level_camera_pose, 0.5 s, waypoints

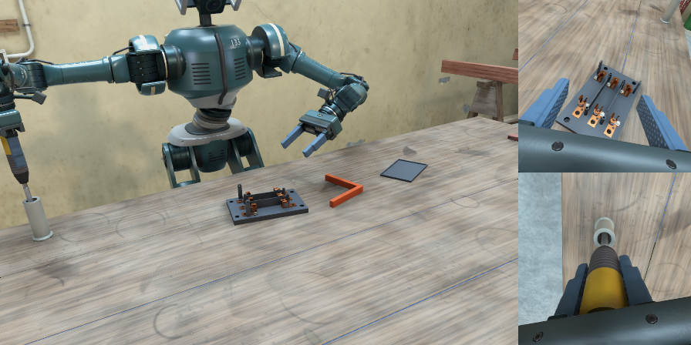R -587 316 884, 1 100 1, 71 0 -70, 35. L 77 371 1012, -73 46 -50, -57 0 82, 80. Base. Camera 529, -2 40 92, 100 6 0
R353579471501600501571500430035 L519593503427546450443500582080 B500500500

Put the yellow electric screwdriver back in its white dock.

R353593471501600501571500430020
